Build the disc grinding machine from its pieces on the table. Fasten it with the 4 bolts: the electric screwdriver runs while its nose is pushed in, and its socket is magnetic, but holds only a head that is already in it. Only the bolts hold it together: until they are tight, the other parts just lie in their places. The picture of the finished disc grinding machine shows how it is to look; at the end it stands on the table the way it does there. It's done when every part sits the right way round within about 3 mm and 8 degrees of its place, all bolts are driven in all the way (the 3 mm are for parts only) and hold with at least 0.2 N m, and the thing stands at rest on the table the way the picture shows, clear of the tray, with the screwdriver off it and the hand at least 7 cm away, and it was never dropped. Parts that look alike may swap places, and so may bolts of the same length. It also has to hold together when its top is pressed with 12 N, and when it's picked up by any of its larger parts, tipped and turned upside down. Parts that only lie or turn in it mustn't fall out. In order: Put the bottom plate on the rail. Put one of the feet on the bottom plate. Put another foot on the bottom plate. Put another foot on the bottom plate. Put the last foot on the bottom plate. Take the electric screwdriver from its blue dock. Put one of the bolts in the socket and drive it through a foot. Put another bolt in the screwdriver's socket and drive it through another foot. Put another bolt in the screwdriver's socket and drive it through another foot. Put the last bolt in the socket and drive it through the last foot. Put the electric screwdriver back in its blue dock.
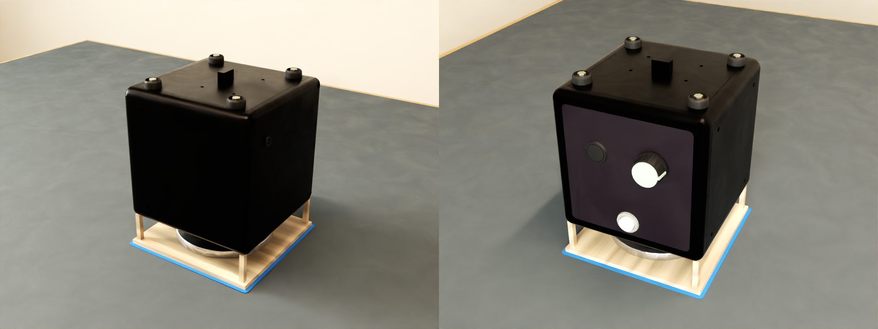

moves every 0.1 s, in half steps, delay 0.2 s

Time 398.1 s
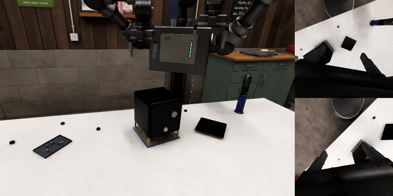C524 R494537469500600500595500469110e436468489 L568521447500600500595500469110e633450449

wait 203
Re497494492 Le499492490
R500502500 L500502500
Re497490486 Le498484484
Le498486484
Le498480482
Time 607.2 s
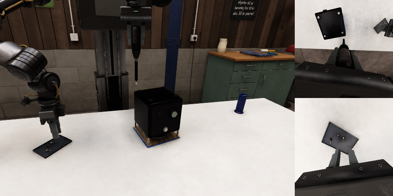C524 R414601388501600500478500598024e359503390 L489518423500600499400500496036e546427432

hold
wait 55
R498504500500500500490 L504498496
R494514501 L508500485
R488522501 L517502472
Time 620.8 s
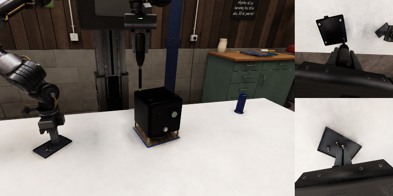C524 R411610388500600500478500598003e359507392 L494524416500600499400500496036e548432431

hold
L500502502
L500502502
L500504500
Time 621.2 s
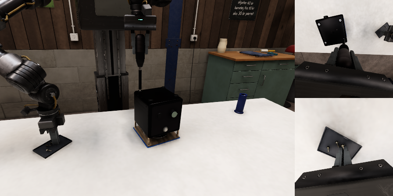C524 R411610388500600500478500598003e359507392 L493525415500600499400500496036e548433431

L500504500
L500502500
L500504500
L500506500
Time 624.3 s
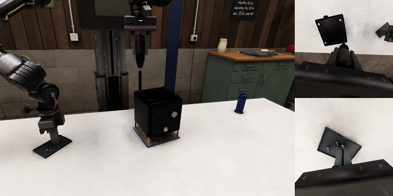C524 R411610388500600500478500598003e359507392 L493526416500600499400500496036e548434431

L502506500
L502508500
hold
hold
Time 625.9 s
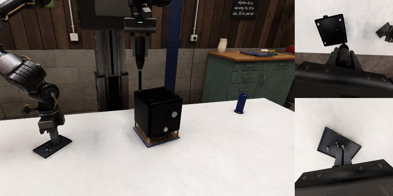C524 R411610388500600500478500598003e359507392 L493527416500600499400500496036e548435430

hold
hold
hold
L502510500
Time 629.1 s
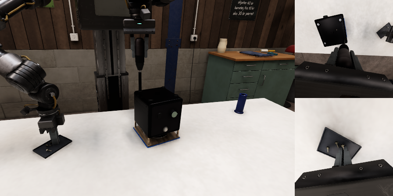C524 R411610388500600500478500598003e359507392 L493528416501600499400501496036e550448428

hold
hold
hold
hold
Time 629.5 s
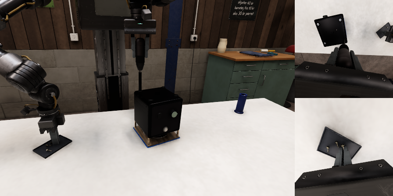C524 R411610388500600500478500597003e359507392 L493528416501600499400501496036e551448428

hold
hold
hold
hold
hold
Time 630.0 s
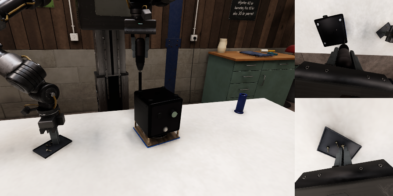C524 R411610388500600500478500597003e359507392 L493528416500600499400500496036e551448428

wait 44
R500496498 L502506500
R500484498 L500496500e500490502
R502472500500496500500 L500484500e498470504
R504462504502484496500 L500474500e497452508
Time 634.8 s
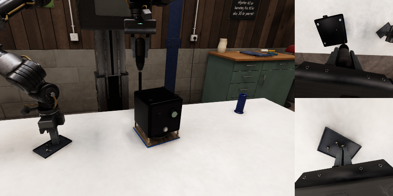C524 R411610388500600500478500597003e359507392 L493528416500600499400500496036e551448428

R507458507503464492500 L502464500498502504500e508442515
R511454511503440486500 L508460501495504513500e537444528
R516452514502422480500 L514462503491506525500e573464541
R520450516499412476500 L516472500488508537500
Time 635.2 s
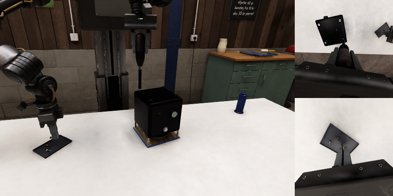C524 R412602389504600502463500593003e356504391 L494523415499600499400499497036e551441430

R524448516497410476500 L514480495485508546500
R528446513493410475500 L503492488483510548500
R530444513491410473500 L492504483483510548500
R529444511487412471500 L480516478481510548500e580592552
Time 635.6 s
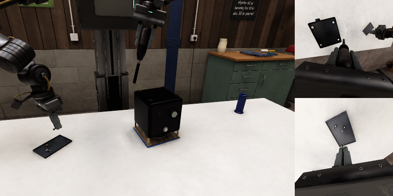C524 R416592392517598507419510557003e350497392 L496518415474596491403474503036e568439439

R529446509485412469500 L471528477481510548500
R533448509483414468500 L469538477479508548500
R537450508479414468500 L470548479479508548500
R541452506474416467500 L474554483479506546500
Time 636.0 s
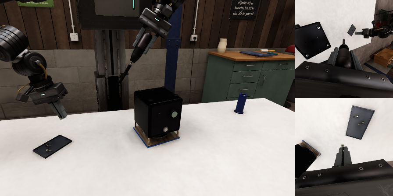C524 R422582394530595512405530501003e346491392 L492522411444581483417446515036e584456449

R543454506472418467500 L476556484480506540500
R540458502470420465500e496484496 L477544488485504528500
R540462502468420463500 L477528492492502515500
R538466500464422462500
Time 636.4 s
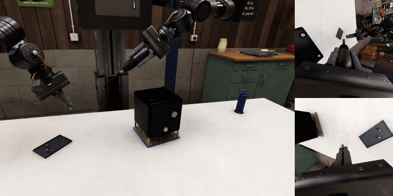C524 R430572395543589517429544446003e343488393 L487532407423559476436428527036e591481459

R538470500462424460500 L494504499
R540476500460426460500
R540482500455428458500
R538488498453432459500
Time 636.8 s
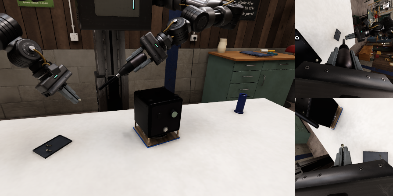C524 R437566395555581522478539410003e343486392 L485535406421556475439426528036e590488460

R532494497458442462500
R526500499471460473500
R520504502482478486500
hold
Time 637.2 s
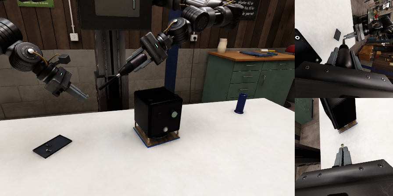C524 R444564395565572525526511404003e344488392 L485535406421556475439426528036e590488460

R506500501498498498500 L500498502
hold
R500500500
hold
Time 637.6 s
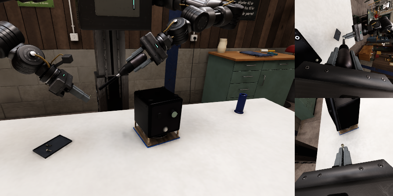C524 R446564395566570526532505405003e345489392 L485535406421556475439426528036e590488460

hold
hold
hold
hold
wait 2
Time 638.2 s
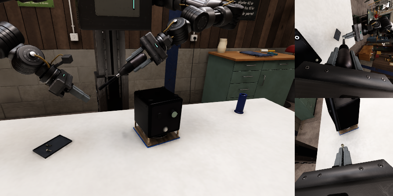C524 R446565395566570526532505405003e345490392 L485535406421556475439426528036e590488460

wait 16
L496500500
L485508495
L475516493
L469520491
L471518493
L479514494
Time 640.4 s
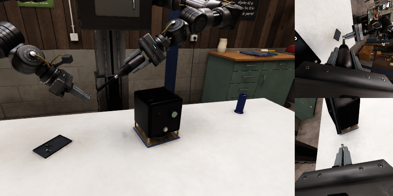C524 R446564395566570526532505405003e345490392 L482536405421556475439426529036e588489459

L490508497
R500498502 L494506501
L496506500
L496502500
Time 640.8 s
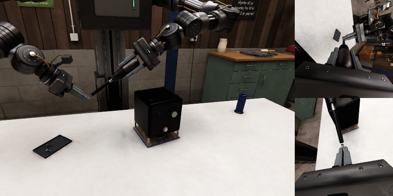C524 R446565395566570526532505405003e345490392 L478540404421556475439426528036e584492456

L496498498
R500498500 L494496499
L492492497502500498500e492484483
Re502494496 L485482495505500485500
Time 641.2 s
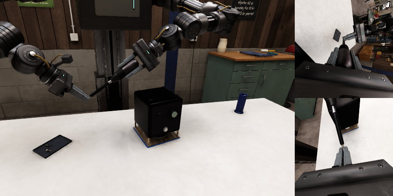C524 R446565395566570526532505405003e345489392 L477540404421556475439426528036e584493456

L477472492509502473500
L471468489511502467500
L468472487511502467500
L469472489511502467500
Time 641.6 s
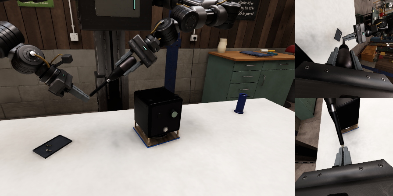C524 R446564395566571526532505405003e345489391 L475537403426563477433431526036e580485449

L473476491515496472500
L483486496523476488500
L494496501532458501500
L500502502535446508500
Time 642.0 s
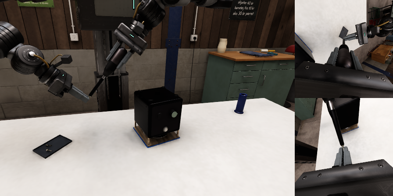C524 R446565395566571526532505405003e345489391 L469532401441579483419445522036e567469435

L502502502537444510500
L500502502537444510500
L498502500539444510500
L496502500537446510500
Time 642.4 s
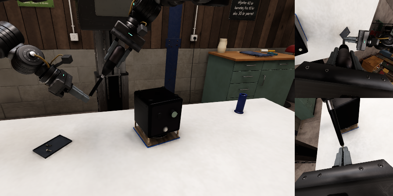C524 R446565395566571526532505405003e345489391 L468531401444581484420442484036e564470434

L498502500537444510500
L498502500537444510500
L500502500539444510500
L500500500539444510500
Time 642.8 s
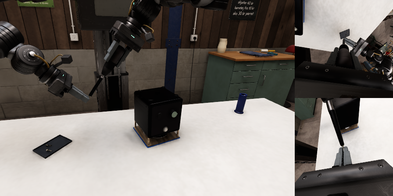C524 R446565395566571526532505405003e345489391 L468531400445582484438447443036e564473434

L498500500533450509500e496504498
L498500502519470504500
hold
L500498500500498500500
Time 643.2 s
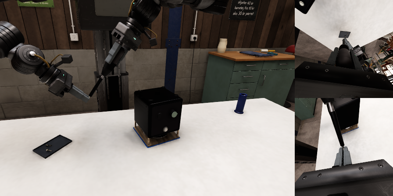C524 R446565395566570526532505405002e345489391 L468532400445582484468462413036e563476434

L500500500
hold
L500500500500500500500
hold
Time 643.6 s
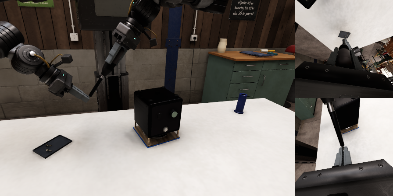C524 R446564395566570526532505405002e345489391 L468532400445582484473465411036e563475434

hold
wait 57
R502500502500500500514
R502500502500500500512
R500500500
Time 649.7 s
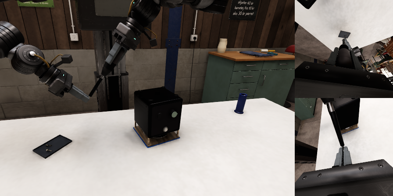C524 R446564395566570526532505405003e345489391 L468532400445582484473465410036e563475434

hold
R498500500500500500509
R492492499 L504490502
R483480494 L515478505
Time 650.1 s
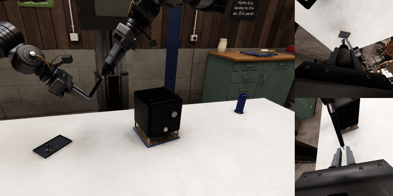C524 R446565395566570526532505405015e345489391 L468532400445582484473465410036e563475434

R473476491507510505500 L528460501499506490500
R469482493518524514500 L540444494497516474500
R465492496535544524500 L557434484496524462500e472376481
R461502496546560531500e487486507 L572438476497528456500e468356487
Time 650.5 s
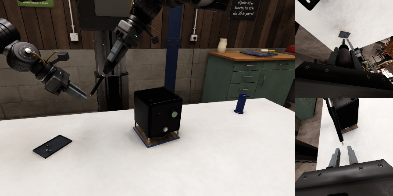C524 R443562393566571526530506405024e343486392 L471529401447583485471465411036e564472434

R459512496552572535500 L585454471499530454500e464358498
R460522498552576537500 L593470468501530452500e448368501
R459524494550580537500 L581478465503530453500e428384500
R459532496548580537500 L559494468506530457500e409412492
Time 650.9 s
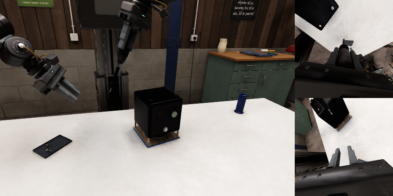C524 R436562393560576523492535407024e340484394 L483518397469595492447476419036e558447432

R457542496548584535500 L532506475505526467500e412446489
R457544492544584534500 L512512483504516477500
R459550492542586532500 L503510494501508488500e461488494
R463550490540588532500 L502504500
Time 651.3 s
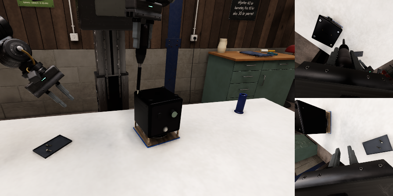C524 R428568392552583519438552442024e338484395 L496517391496600498428496431036e543429431

R467554491537590530500
R467556491535590530500
R467558489533592529500
R466558485531594527500
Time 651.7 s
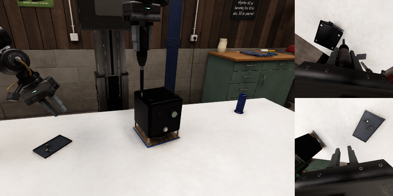C524 R421578390543589515410544502024e339487396 L496518390501600499426500433036e539428430

R470558487529594525500
R477556488527594523500e518526496
R483550490523594524500
R487546489518590522500
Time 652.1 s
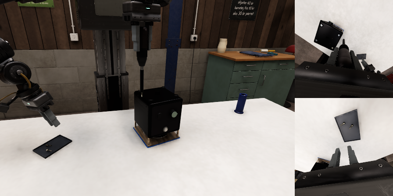C524 R415589387534593510425521563024e341492397 L496518390501600499426500433036e539428430

R487540493514570517500
R491534495507544509500
R494522499502518504500
R500510500500506502500
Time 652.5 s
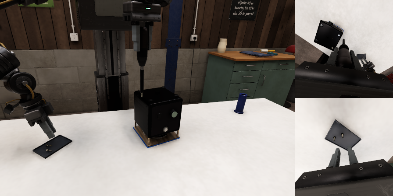C524 R412599385525597506470502595024e344498396 L496518390501600499426500433036e539428430

hold
hold
hold
R498500500
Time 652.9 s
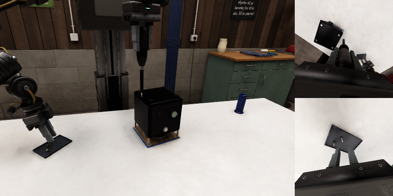C524 R411602385524597505479500598024e345500397 L496518390501600499426500433036e539428430

hold
hold
hold
hold
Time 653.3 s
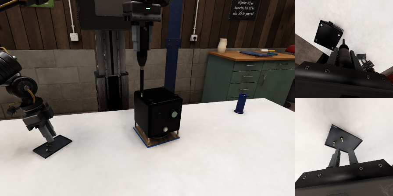C524 R411602385524597505479500598024e345500397 L496518390501600499426500433036e539428430

hold
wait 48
R498504500500500500487 L506498503
R492512499500498500500 L517500508
R488520499500496500500 L532502515
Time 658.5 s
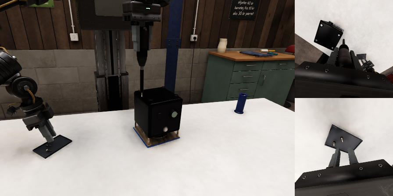C524 R411602385524597505478500598024e345500397 L496518390501600499426500433036e539428430

R488524499500496500500 L544504519
R492524501 L542506518
R496520500 L525512511
R498518500 L506514503502500500500
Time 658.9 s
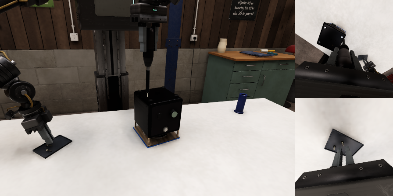C524 R409606384524597506476500597011e345501397 L502519392501600499426500433036e544428431

R498516498 L498510500
R500512500500500500489 L498504498
R500506500 L500504500
hold
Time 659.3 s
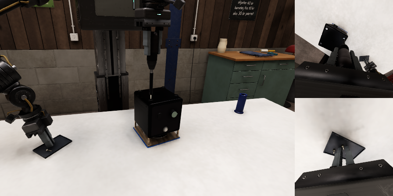C524 R408609384524597506476500597011e346503398 L504522393501600500426500433036e547430432

hold
hold
hold
hold
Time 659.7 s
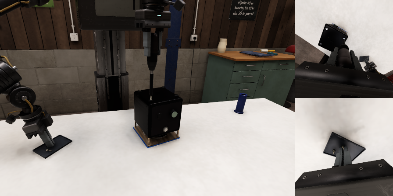C524 R409609384523597506476500597003e347503398 L504523393501600499426500433036e547430431

hold
hold
hold
hold
hold
